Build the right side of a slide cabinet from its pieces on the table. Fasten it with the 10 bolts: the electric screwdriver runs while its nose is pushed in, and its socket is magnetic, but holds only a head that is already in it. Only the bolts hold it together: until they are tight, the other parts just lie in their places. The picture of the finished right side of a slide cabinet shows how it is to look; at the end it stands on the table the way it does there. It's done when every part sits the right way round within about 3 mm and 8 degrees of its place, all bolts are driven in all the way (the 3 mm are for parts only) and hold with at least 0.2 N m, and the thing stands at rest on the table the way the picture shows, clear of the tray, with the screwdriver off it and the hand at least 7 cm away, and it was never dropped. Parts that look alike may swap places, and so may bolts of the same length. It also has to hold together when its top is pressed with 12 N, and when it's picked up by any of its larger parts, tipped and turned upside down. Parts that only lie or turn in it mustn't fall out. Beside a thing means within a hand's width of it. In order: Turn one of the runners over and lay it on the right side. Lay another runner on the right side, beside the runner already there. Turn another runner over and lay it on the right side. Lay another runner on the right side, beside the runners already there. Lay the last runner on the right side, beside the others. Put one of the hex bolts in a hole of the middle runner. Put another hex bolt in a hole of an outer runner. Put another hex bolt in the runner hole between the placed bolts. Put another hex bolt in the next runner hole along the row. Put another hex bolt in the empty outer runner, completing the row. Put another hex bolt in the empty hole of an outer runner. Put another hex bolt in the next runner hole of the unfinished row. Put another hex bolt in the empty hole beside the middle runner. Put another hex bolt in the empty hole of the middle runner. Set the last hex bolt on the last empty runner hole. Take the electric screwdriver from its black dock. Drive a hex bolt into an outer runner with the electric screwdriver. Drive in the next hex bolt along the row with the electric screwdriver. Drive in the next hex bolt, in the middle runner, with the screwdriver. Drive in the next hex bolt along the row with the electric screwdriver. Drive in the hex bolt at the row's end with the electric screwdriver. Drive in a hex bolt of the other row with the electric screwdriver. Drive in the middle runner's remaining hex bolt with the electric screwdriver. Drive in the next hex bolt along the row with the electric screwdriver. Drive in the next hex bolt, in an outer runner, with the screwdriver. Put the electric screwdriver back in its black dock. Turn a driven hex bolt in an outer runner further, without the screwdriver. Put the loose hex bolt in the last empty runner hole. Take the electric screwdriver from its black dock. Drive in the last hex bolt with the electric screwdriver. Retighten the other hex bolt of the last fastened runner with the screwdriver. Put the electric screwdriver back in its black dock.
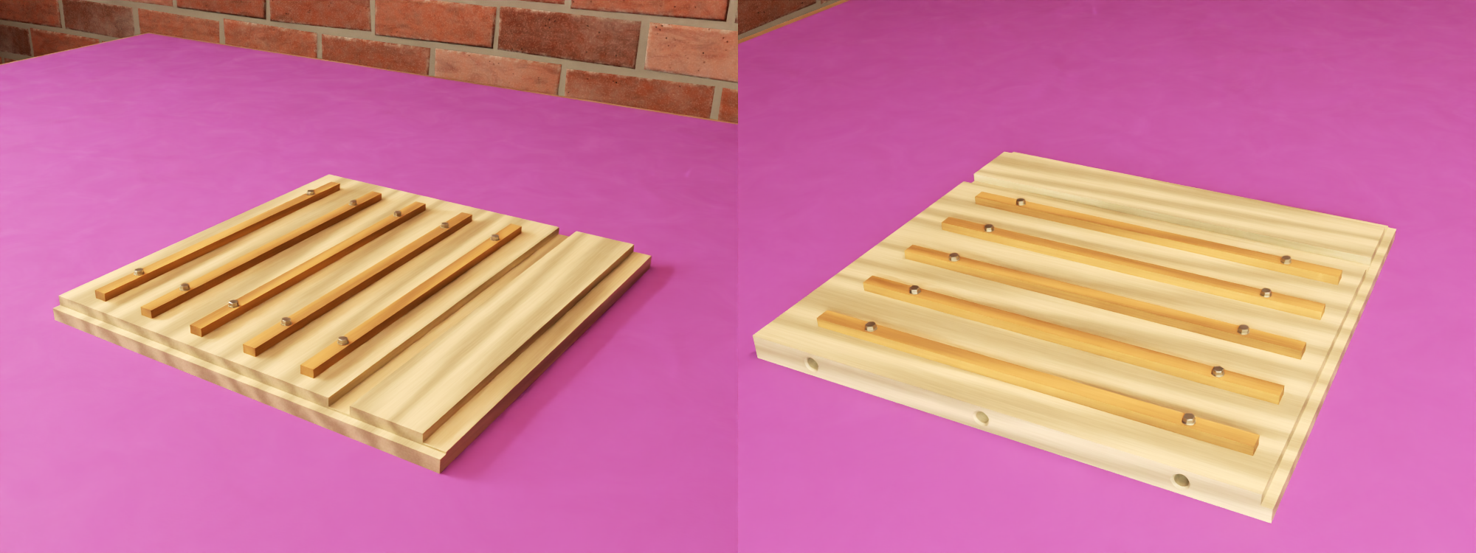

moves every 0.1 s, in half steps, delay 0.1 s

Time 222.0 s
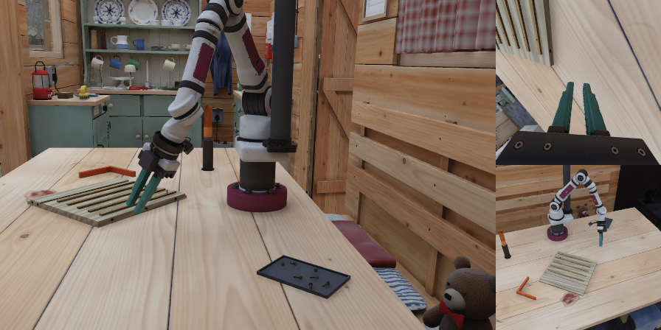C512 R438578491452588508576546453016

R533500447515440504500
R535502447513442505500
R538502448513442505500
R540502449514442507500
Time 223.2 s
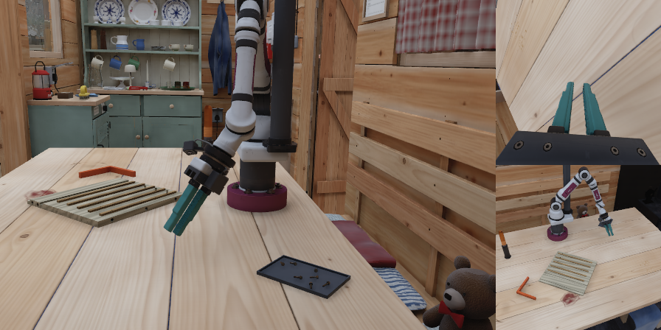C512 R466579459449580469545555570016

R558502463512444517500
R558502463513444518500
R559502465511442519500
R561504466511444519500
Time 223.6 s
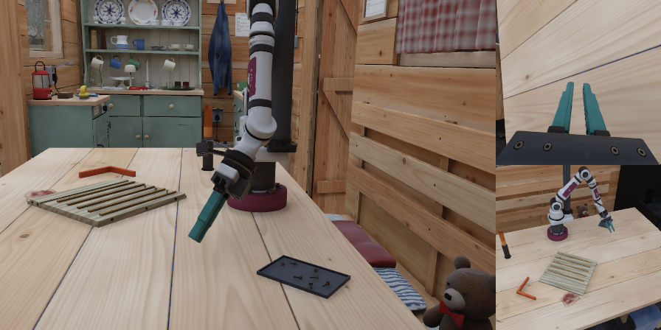C512 R477579452452578458511552585016

R565504468510444522500
R566504470510444522500
R568504471508444523500
R570506470509446524500
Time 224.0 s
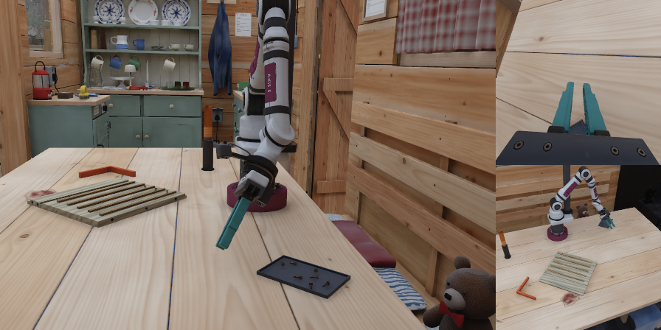C512 R490580445460574447468543584016

R571506472507446525500
R572506476505446526500
R574506479504446527500
R576508483504446529500
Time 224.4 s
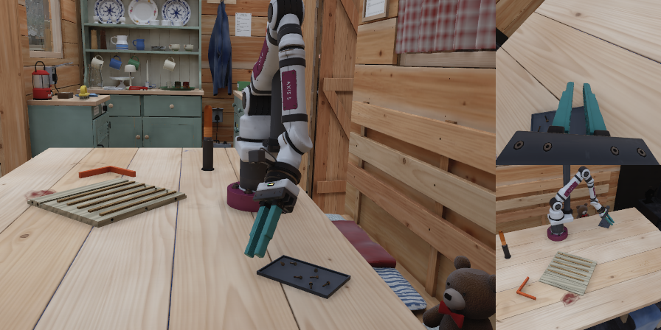C512 R506581440468570436431529566016

R575508486504446529500
R573508487502448528500
R569510488501452526500
R559514491499460522500
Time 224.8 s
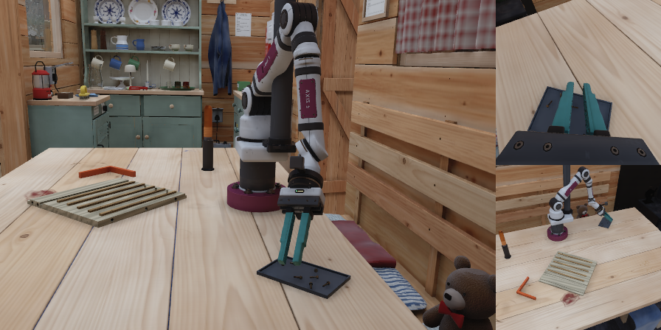C512 R521583437479566428407510536016

R544518495499472516500
R527520496499482512500
R512518497
R502512499
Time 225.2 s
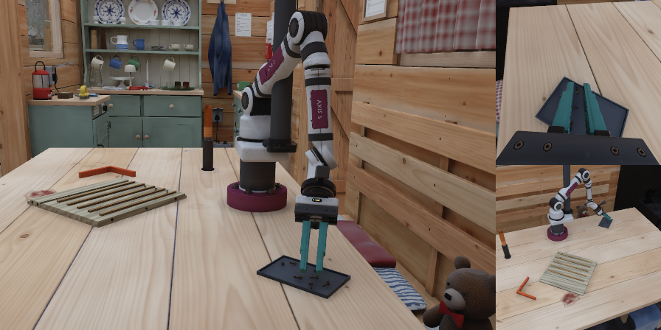C512 R530587436485564424402499518016

R498506501
hold
hold
hold
R500500500
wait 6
R500500500500500500497
R500502500500498500507
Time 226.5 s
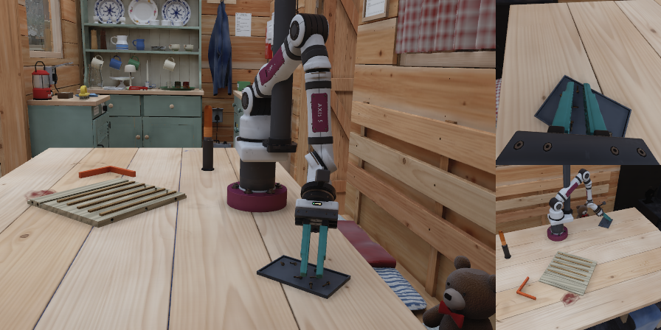C512 R530588436485564424402499518016

R499504498
R499508498
R499514498
R500516500
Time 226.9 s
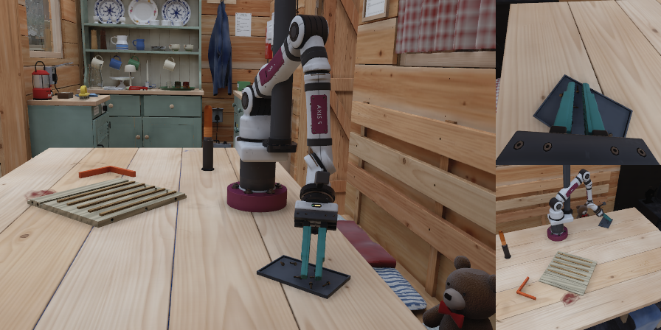C512 R530589436486564424402499517013

R500514500
R500508500
R500506500
R500504500500500500487
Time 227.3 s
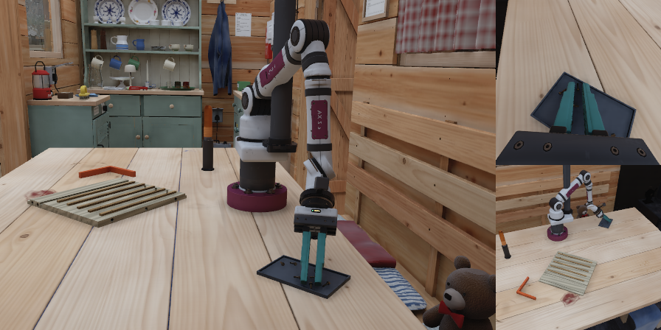C512 R529592436486563424402499517013

hold
R500504500
hold
hold
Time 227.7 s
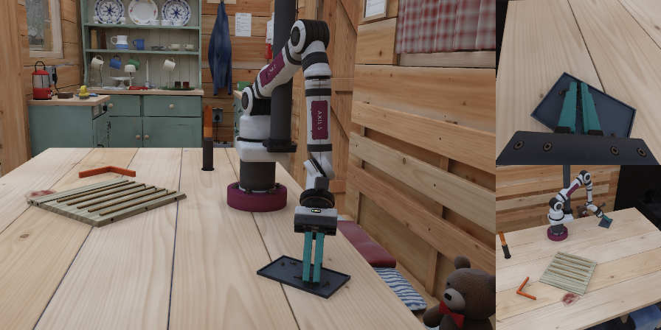C512 R530592436486563424402499517006

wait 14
R500500500
R497496499502502499500
R487490500500508496500
R474484501499516489500
R452482502499528483500
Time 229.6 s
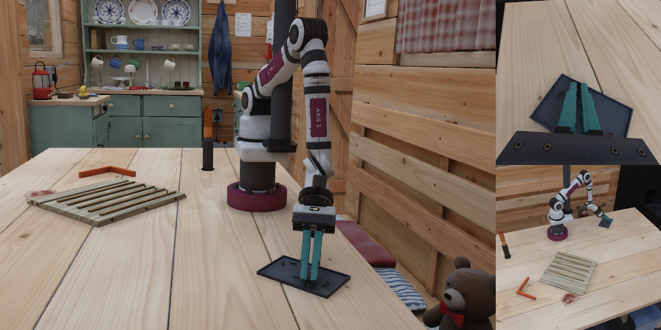C512 R528590436485564425402501521006

R433484502501538478500
R423486504499546474500
R417488507496552471500
R415488510496556471500
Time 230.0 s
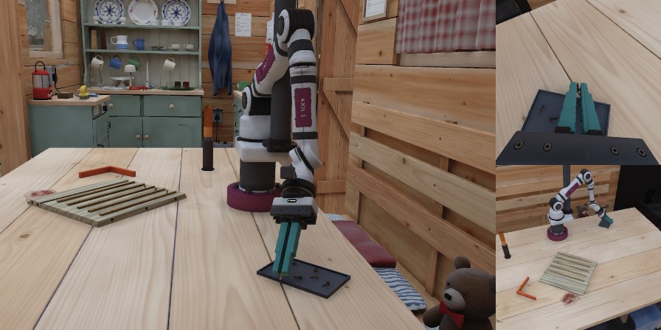C512 R514587436476567430413518547006

R414490513496556471500
R417490516494556472500
R416492518493556475500
R418490522491558476500
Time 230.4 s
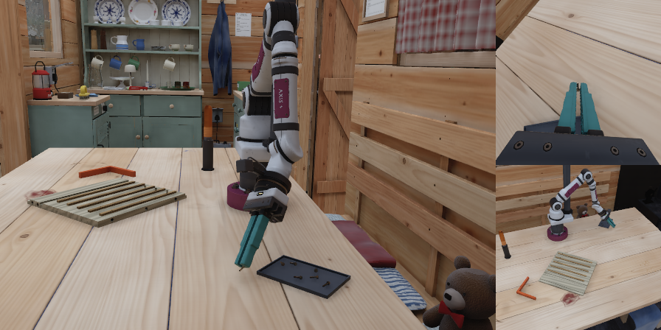C512 R496585439465571439444536574006

R421488525489558476500
R423490529489558476500
R424492530488556479500
R425492534488558479500
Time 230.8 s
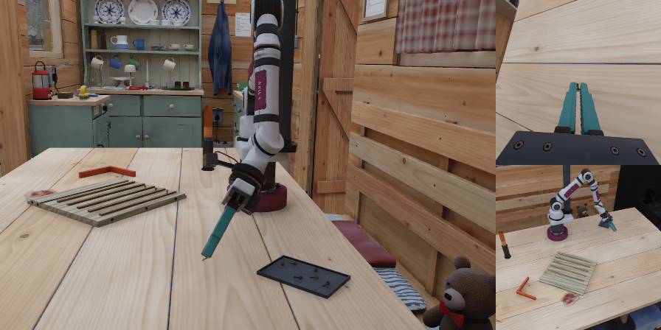C512 R479583444455574450485549586006

R428492535486558480500
R429492537487558482500
R432494538486558484500
R435496541486558484500
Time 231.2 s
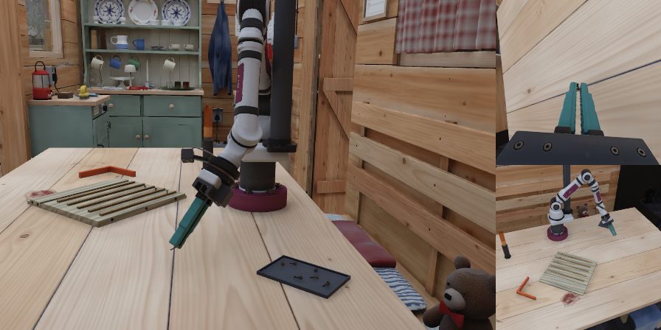C512 R463581453448577464531557576006

R437494544484558485500
R437494546484558485500
R438496548483558486500
R441496549483560488500
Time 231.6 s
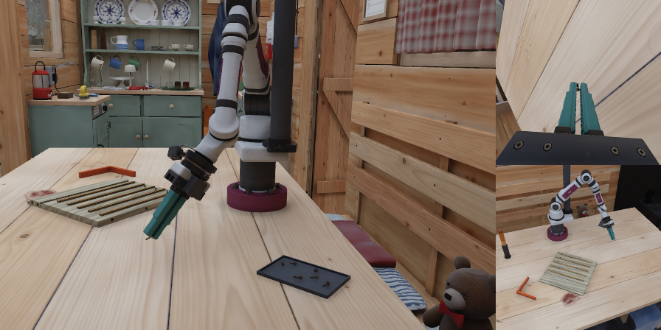C512 R451580461445580476561559553006

R444492552484560490500
R447492553483560492500
R448492555483560492500
R449494556484558494500
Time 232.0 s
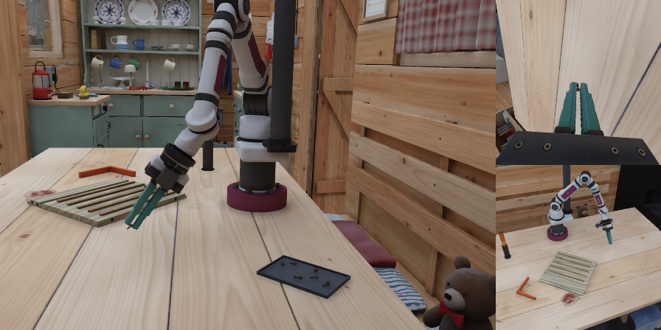C512 R440579472443582489580558515006

R450496558484558494500
R450496560483560497500
R454496558483560497500
R458496561484560499500
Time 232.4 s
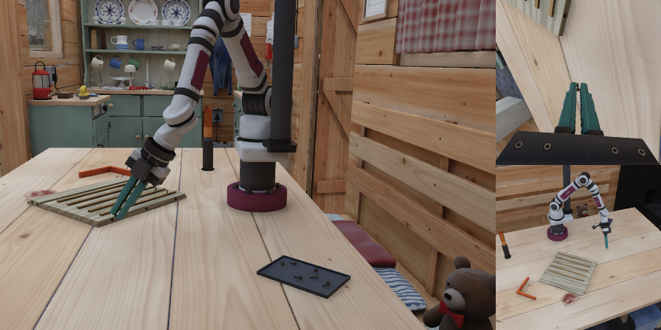C512 R429578484445584503580553473006

R461496564484560499500
R466498566485558500500
R468498565486560502500
R468498565484560503500
